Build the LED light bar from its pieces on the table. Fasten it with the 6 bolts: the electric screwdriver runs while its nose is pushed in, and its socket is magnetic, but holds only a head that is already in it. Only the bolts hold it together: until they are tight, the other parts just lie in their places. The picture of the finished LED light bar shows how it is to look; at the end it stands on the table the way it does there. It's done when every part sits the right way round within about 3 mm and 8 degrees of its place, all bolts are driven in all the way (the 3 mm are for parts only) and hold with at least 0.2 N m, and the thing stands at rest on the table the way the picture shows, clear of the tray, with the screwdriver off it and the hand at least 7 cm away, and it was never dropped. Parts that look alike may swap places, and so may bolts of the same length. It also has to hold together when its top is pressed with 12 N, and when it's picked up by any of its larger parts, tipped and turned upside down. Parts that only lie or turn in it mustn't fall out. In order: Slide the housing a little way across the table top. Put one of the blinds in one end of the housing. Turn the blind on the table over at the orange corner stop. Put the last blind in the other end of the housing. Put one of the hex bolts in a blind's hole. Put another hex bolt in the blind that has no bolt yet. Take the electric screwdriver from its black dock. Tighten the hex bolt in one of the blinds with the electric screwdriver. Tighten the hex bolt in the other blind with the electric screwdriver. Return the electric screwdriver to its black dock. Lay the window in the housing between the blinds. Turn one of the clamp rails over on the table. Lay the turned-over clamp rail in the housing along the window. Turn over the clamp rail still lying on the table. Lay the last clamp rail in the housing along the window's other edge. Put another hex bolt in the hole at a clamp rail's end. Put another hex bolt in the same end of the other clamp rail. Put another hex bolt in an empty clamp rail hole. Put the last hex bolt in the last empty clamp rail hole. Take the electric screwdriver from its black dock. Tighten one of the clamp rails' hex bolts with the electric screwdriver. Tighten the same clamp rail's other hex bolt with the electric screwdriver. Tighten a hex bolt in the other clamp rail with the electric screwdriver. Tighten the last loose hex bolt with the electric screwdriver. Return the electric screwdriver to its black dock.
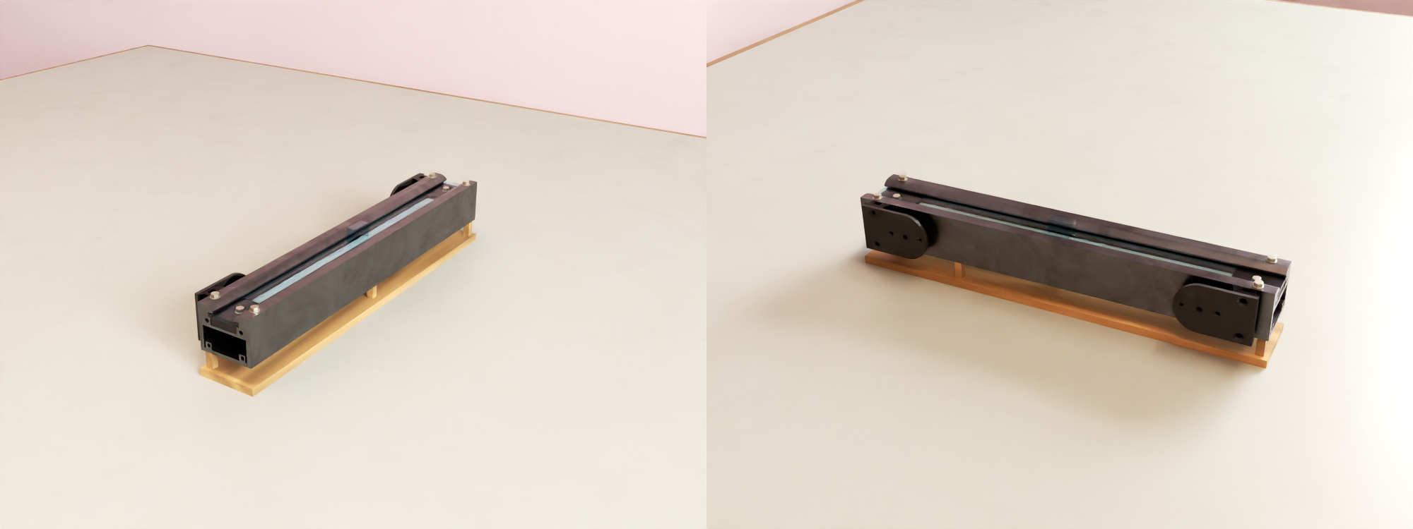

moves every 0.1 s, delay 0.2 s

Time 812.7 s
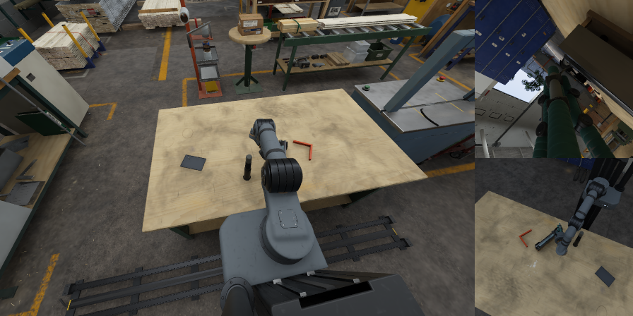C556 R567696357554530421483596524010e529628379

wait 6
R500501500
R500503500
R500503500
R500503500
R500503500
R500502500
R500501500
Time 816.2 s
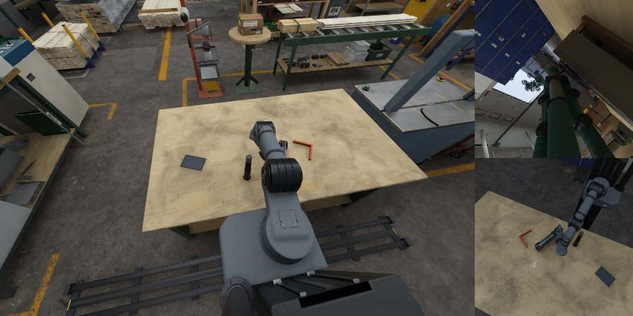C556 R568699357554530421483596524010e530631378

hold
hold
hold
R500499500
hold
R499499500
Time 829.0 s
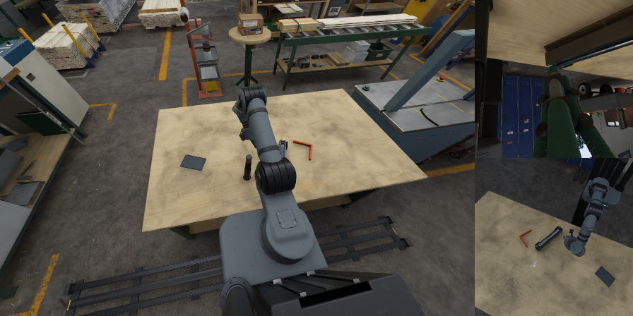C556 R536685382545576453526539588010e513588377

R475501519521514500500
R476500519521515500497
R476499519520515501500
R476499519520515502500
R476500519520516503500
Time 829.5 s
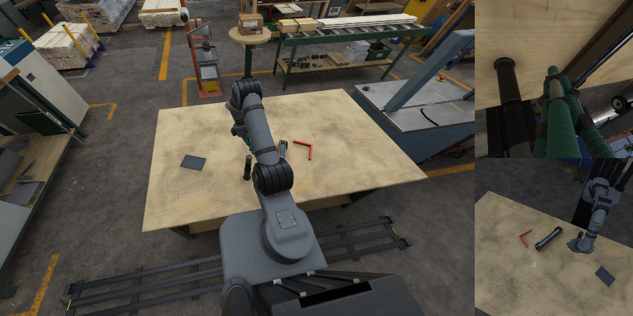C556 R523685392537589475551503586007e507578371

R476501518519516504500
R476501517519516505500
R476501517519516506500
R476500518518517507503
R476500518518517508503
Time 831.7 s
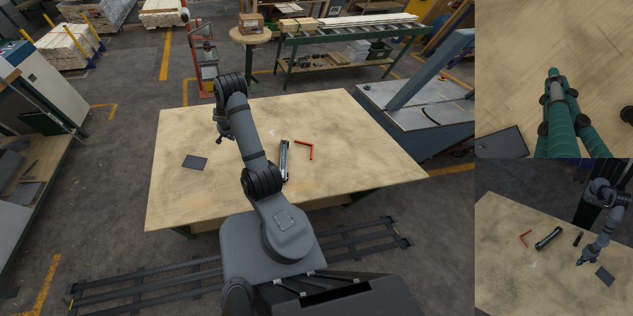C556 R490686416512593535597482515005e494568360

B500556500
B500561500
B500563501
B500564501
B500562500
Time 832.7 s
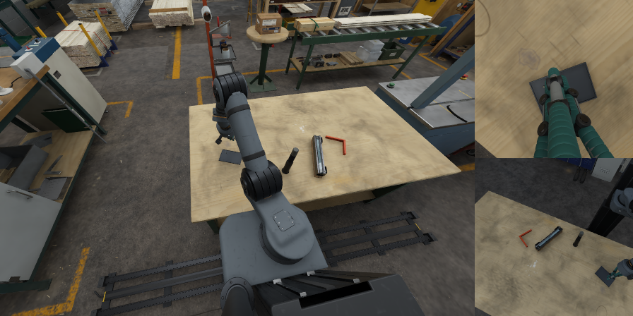C556 R491685416513593535597481515005e494568360

B500509500
hold
hold
hold
hold
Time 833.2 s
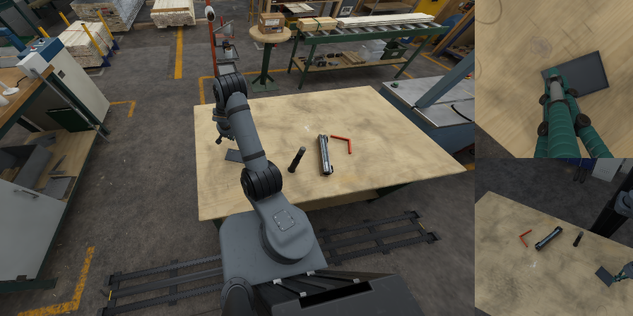C556 R491685416513593535597481514005e493568360

hold
hold
hold
hold
hold
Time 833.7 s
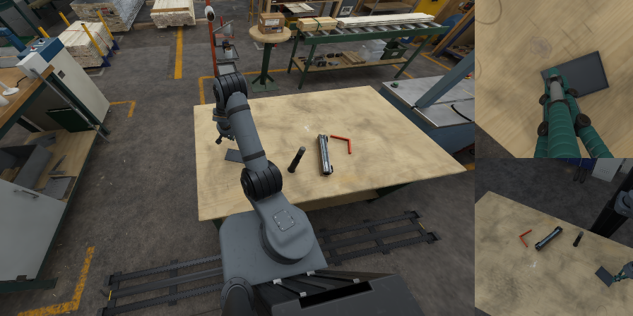C556 R491685416513593535597481515005e494568360

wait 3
R500502500
R500509500
R500518501
R500526501
R499530501
R499532500
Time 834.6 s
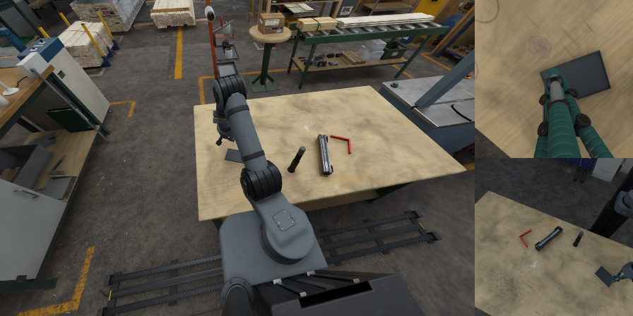C556 R491690416513593535597481514005e493571362

R499532500
R500529499
R500523500
R499515501
R500509501
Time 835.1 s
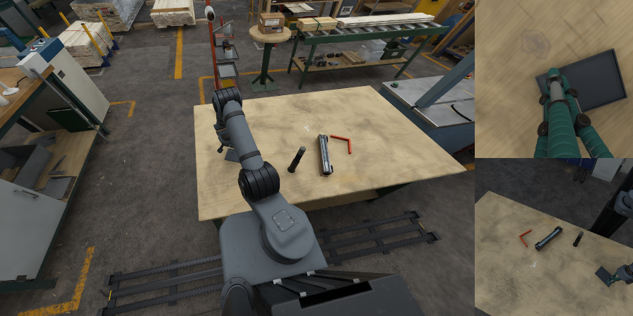C556 R491707416513593535597481514005e490584367

R500505500
hold
hold
hold
hold
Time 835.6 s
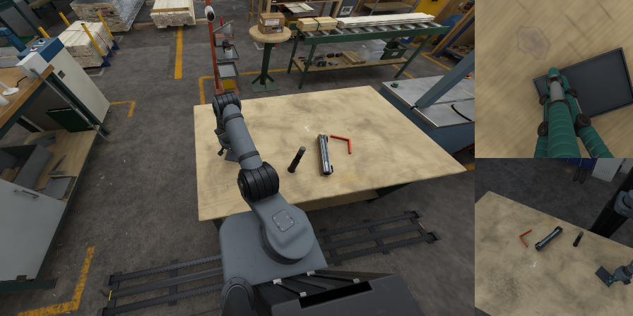C556 R491712416513593535597481514005e490589369

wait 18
R500501501
R500503501
R500505500
R500505499
R499503498
R498501495
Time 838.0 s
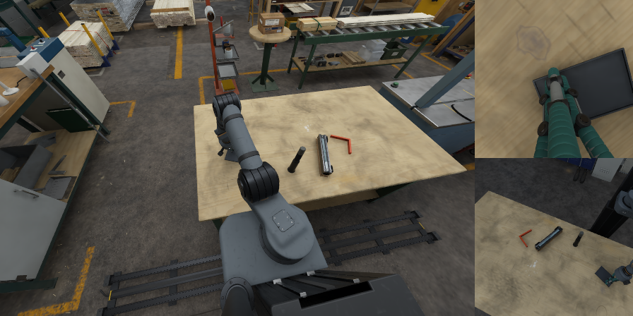C556 R491713416513593535597481515005e490590369

R498500493
R497500494
R498500496
hold
hold
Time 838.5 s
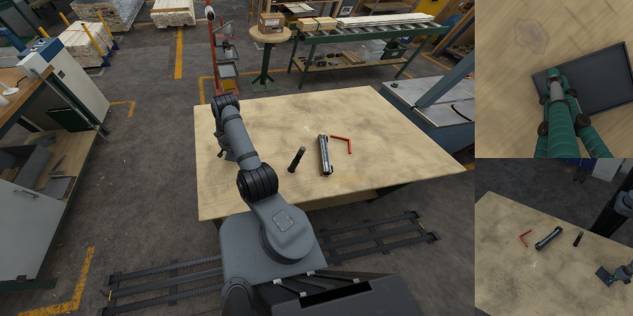C556 R490714414513593535597481515005e488590368

hold
hold
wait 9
R500497500
R501491502499500500512
R502490501497500501500
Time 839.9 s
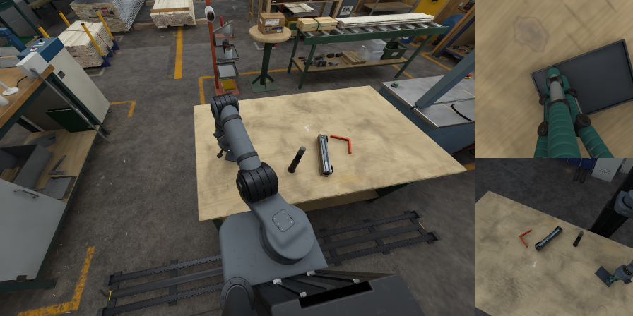C556 R490714414513593535597481515005e488590368

R502494499494500502500
R501496499493500502500
R499497499493500502513
R499497498492500503500
R499498498491500503500
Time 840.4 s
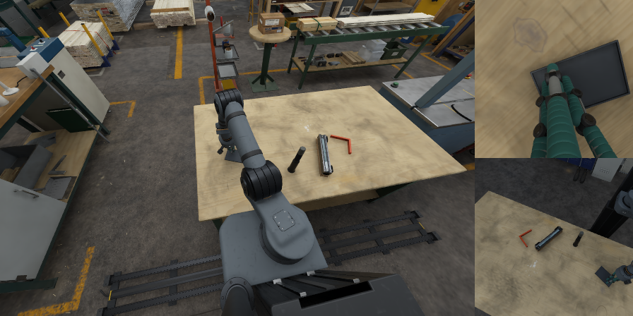C556 R490710414511595529598484515017e491586369

R499498497490500504511
R499498495489500505500
R498498495488499505514
R498498496489499505500
R498498497491500504500
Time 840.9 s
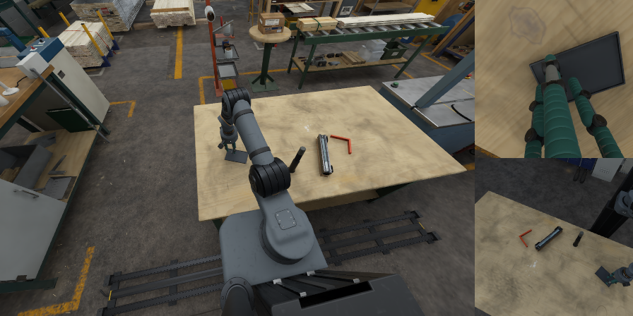C556 R490708412504599510598494517044e498587372

hold
hold
hold
hold
hold
hold
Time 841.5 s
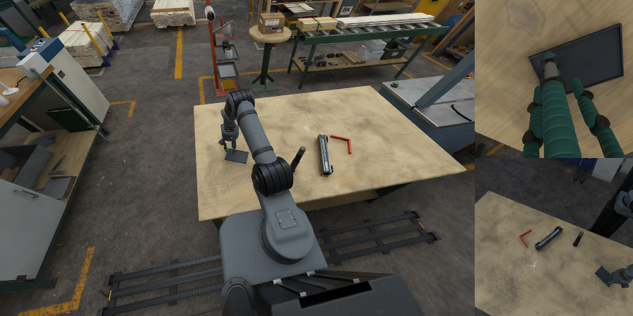C556 R489707411500600500598500518050e502590374

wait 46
R499500500500501500503
R499499500500506500503
R500499501500512500495
R500499501500519500500
R499499501500523500491
R499498501500524500500
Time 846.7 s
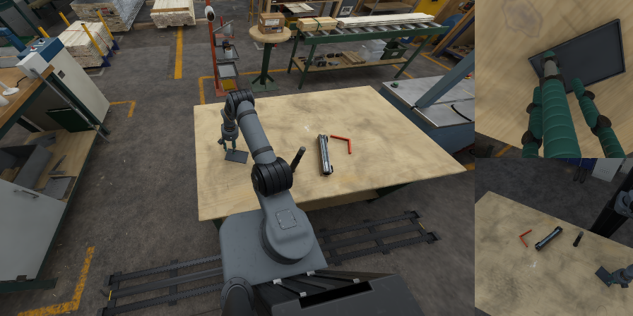C556 R489707411500600500600500509053e502590374

R499498501500524500497
R499499502500524500500
R499499502500525500497
R499498502500524500500
R499499502500524500500
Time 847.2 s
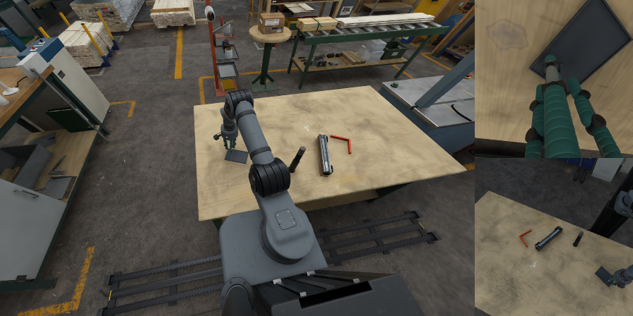C556 R488706412500600500593500464041e501590374

R500502501500523500500
R499506501500521500500
R499510501500514500500
R500512501500506500503
R500508501
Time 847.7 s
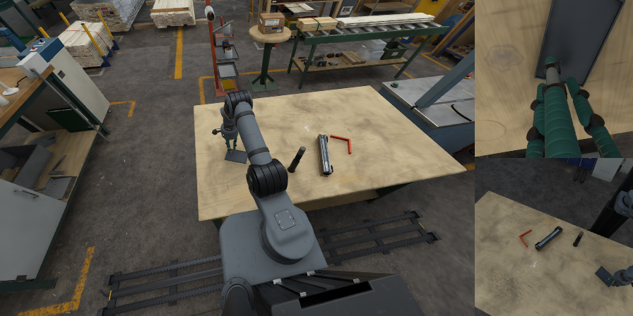C556 R488707413500600499569499428037e500591374

R500502500501500500495
hold
hold
hold
hold
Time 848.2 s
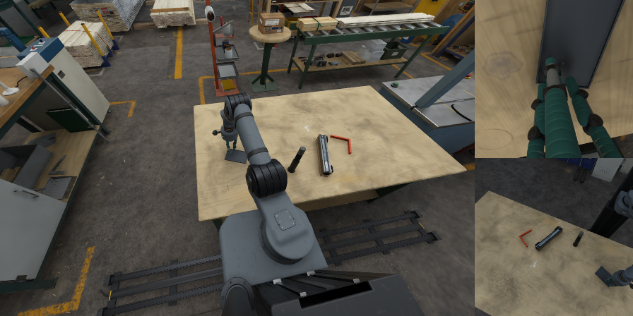C556 R488710413500600500565500424035e500594374

hold
hold
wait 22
R500500500500500500483
R500501500
R500503500500501500500
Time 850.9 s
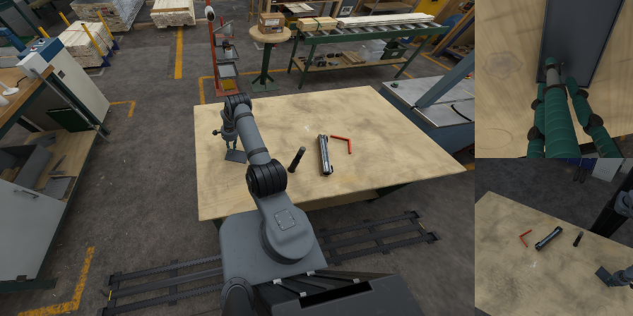C556 R488710413500600500565500424035e500593374

R500503501
R500503501500501500500
R500503501500501500500
R500504501
R500505500
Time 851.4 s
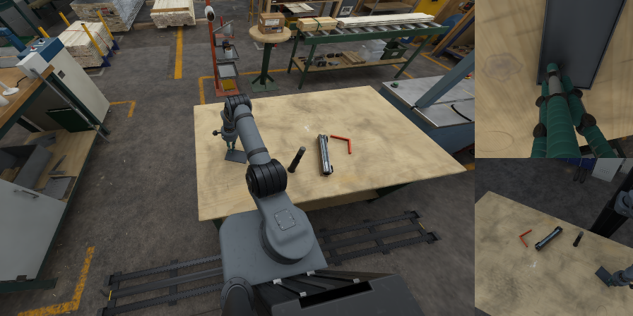C556 R488712413500600500564500423017e500595375

R501505499
R500503500
R500502500
R500502501
hold
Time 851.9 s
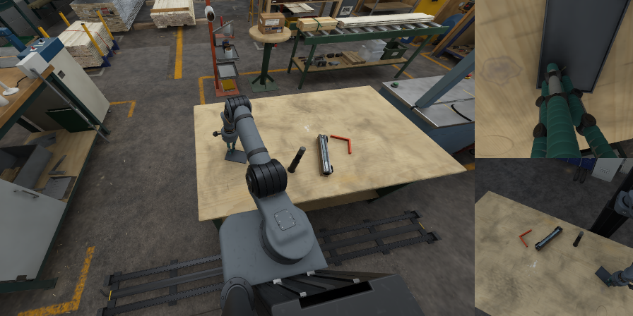C556 R488714413500600499563500423018e500597375

R500501500
R500502499
hold
R500502500
hold
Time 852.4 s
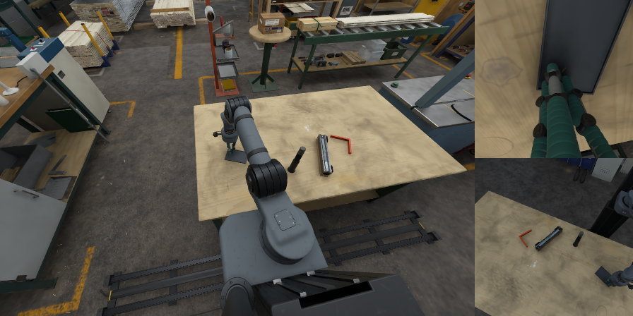C556 R488715413500600500563500423018e500597375

R500500500
hold
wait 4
R500500500500500500491
hold
hold
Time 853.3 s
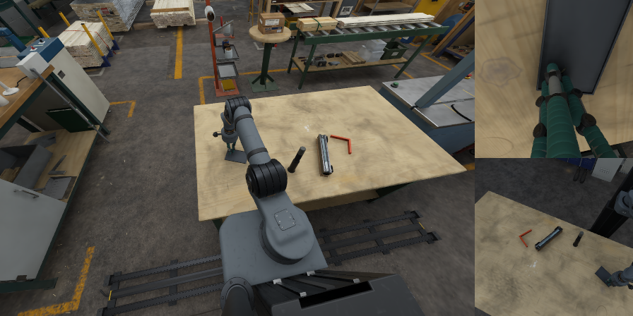C556 R488715413500600500563500423018e500598375

hold
hold
hold
hold
hold
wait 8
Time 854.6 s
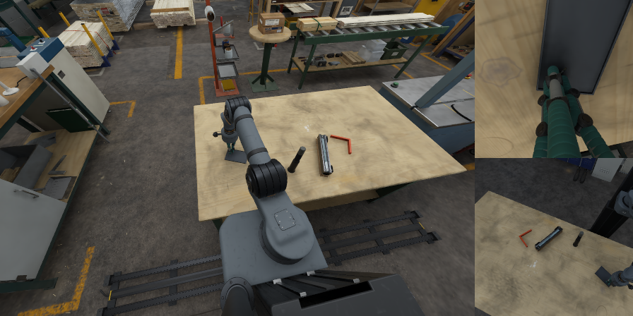C556 R488715413500600500563500423010e500598375

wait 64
R500495500
R500487500
R500477501
R500468501
R500467500
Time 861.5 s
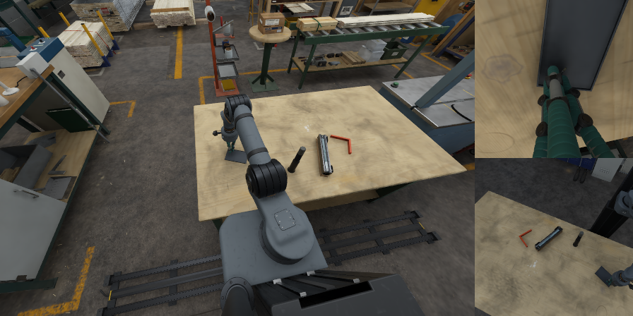C556 R488711413500600500563500423010e500595375

R501474500
R501484500
R500494501499500500500
hold
hold
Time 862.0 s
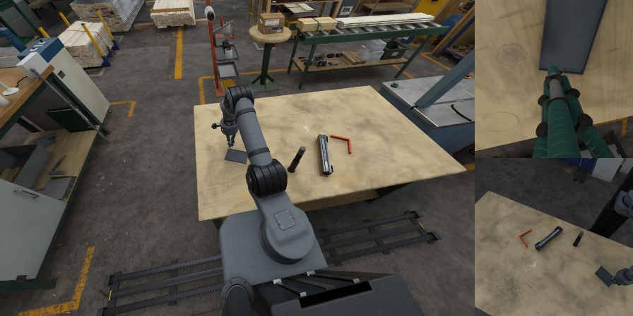C556 R488698414500600500563500423009e501584372

hold
hold
hold
B500494500
B500483500
B500470500
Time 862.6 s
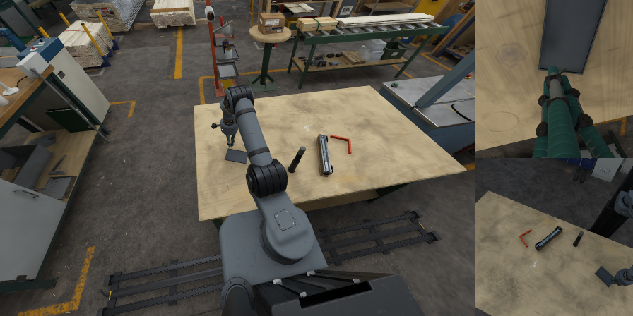C556 R488698414500600499563500423009e501584372

B500459500
B500449500
R501500500 B500442500
B500438500
B500437500
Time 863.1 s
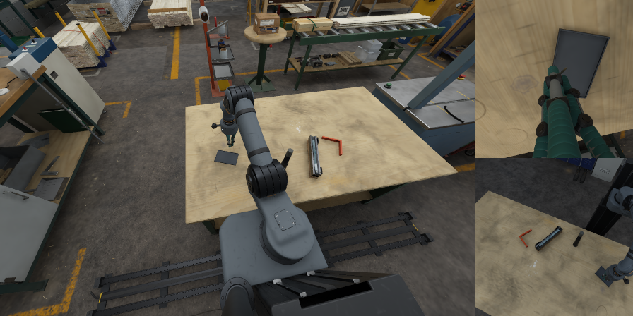C556 R488698414500600499563499423009e498584372

B500439499
B500443499
B500450500
B500459500
B500469500
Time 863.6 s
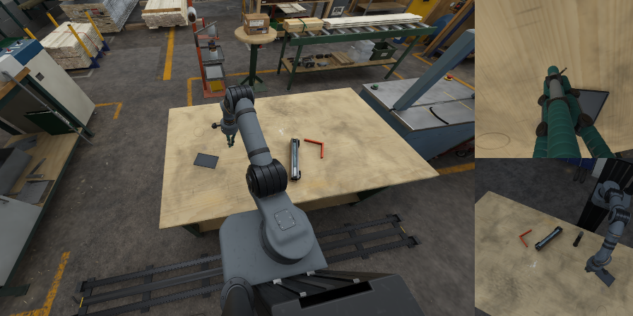C556 R488698414499600499563500423009e498584372

B500482500
hold
hold
hold
hold
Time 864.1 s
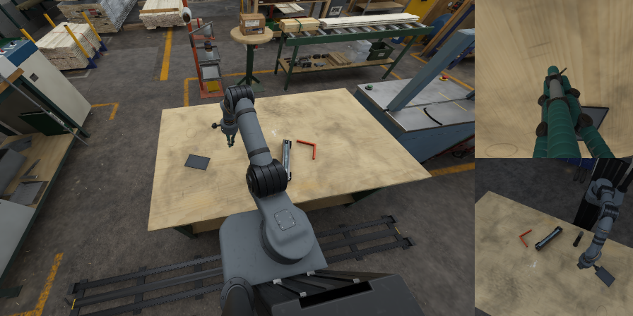C556 R487698414499600499563500423009e500585372

hold
hold
hold
hold
hold
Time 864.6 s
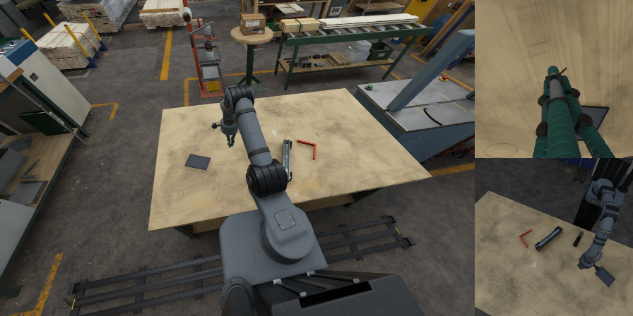C556 R488698414500600499563500423009e501584372

hold
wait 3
R501500499
R506499496501499503500
R513497491501497506500
R524496485502494510500
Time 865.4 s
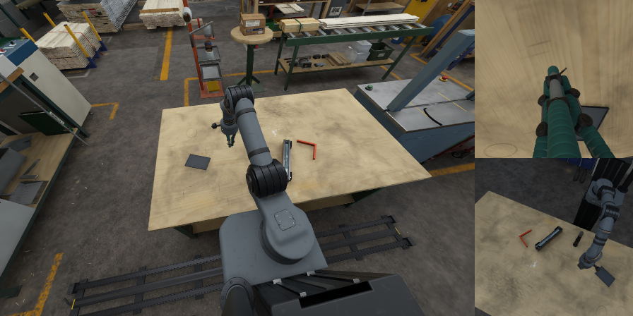C556 R488698414500600499563500423009e501584372

R530496480503492514500
R533496478504492515500
R532496479504492514500
R530495479504492514500e556491499
R531495478504492514500
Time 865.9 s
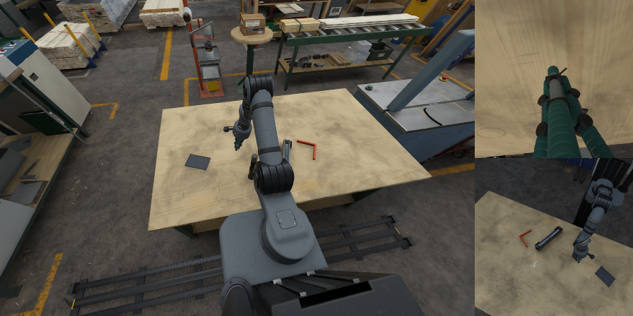C556 R499696406483598503569514429010e519573372

R534494477505492515500e563499494
R534493476506492516500
R537493473507491518500
R539493472509491519500
R540493471509492519500
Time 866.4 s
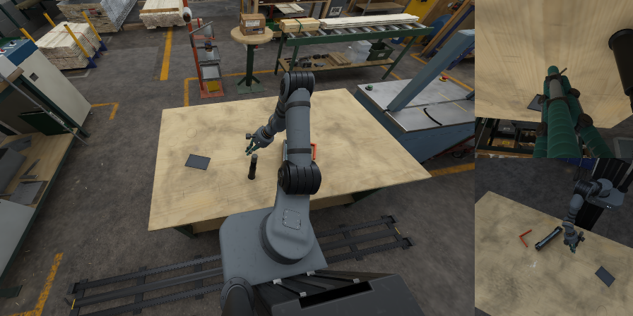C556 R518693393456589508572541444010e550571369

R540493471510492519500
R541493471510492519500
R541492472511492518500
R541492471511493518500
R542492471511494518500
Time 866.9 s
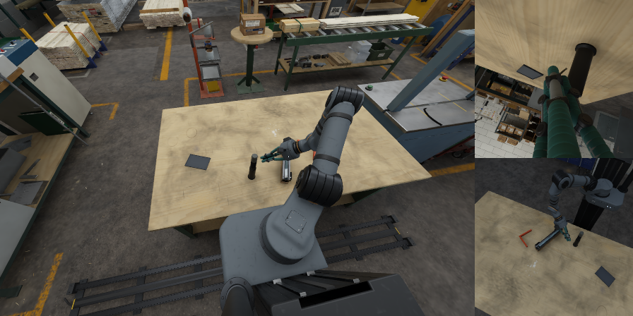C556 R540689379427567514560572465009e590581361

R543492470512495517500
R540499473511496516500
R533507478510496514500
R520514486507497509500
R508517494
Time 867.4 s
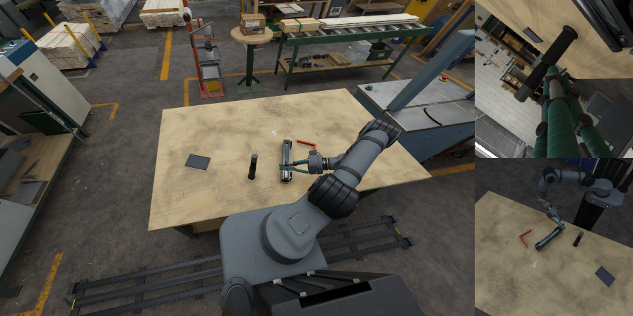C556 R562685364409537518536593489009e620600342

R501513499500500501500
R499506500
R500502500
hold
hold
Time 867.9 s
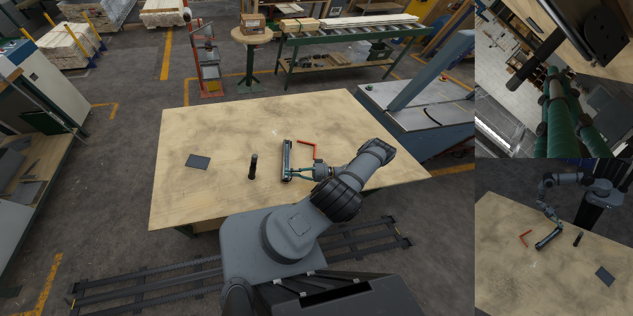C556 R568691360405528517527596496010e625614336

hold
hold
hold
hold
hold
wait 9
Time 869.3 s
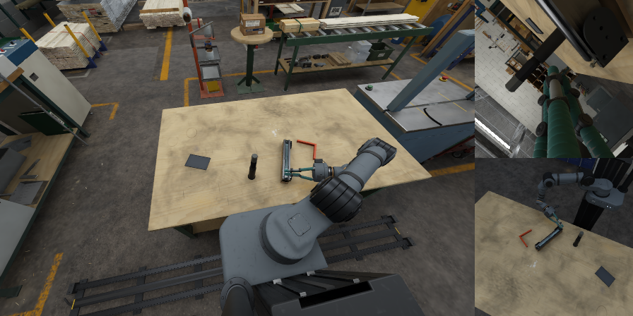C556 R568692360406528517528596495010e625614336

hold
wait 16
R500503499
R500508498
R500511498
R500511498
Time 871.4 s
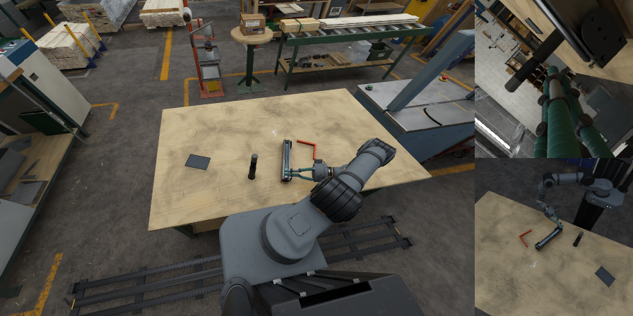C556 R568692359406528517528596495010e625615336

R500507498
hold
R500501499
hold
hold
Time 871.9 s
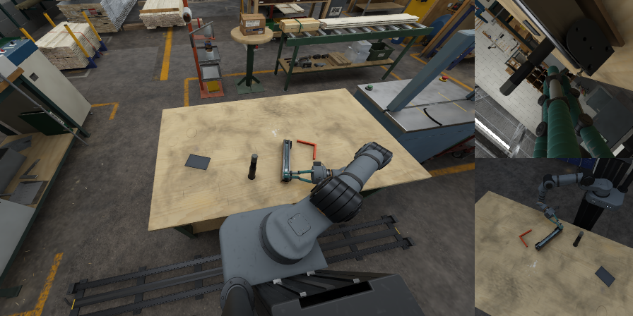C556 R568696359406528517528596496010e625619336

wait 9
R500501500
hold
R501502500
R501503500
R500503500
R500502500
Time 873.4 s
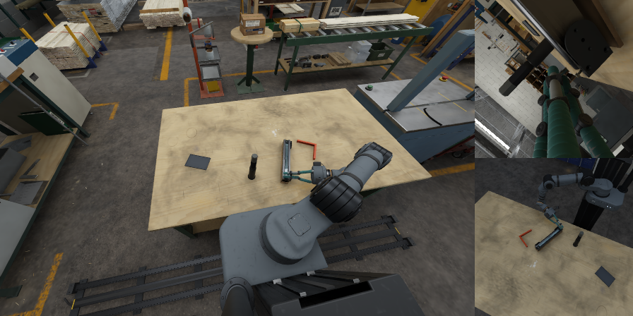C556 R568697359406528517528596495010e625619335

R500502500
hold
R500501500
R500501500
hold
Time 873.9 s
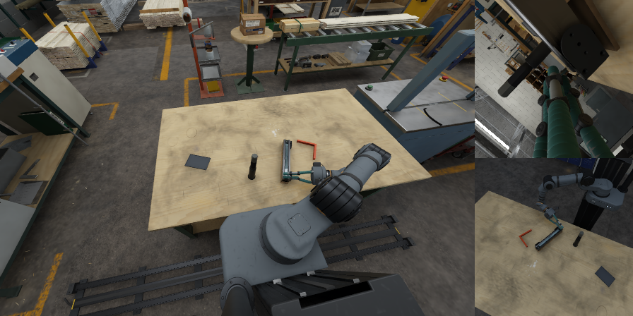C556 R568698359406528517528596495010e625621335

R500501500
hold
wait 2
R500501500
hold
hold
